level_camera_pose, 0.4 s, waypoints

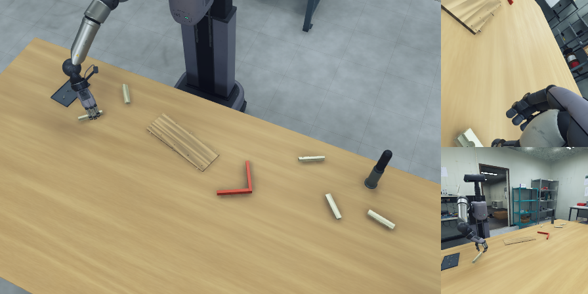R -524 1496 1110, 1 100 0, 47 -1 -88, 30, tips 12 18 104, 17 61 105, 3 61 105, -11 61 102. Base. Camera 1552, -1 85 53, 100 1 0
R369874527501600500547499412030t500500500i500500500m500500500r500500500 B500500500

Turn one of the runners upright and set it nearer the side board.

R369874527501600500547499412031t500499500 B500464500
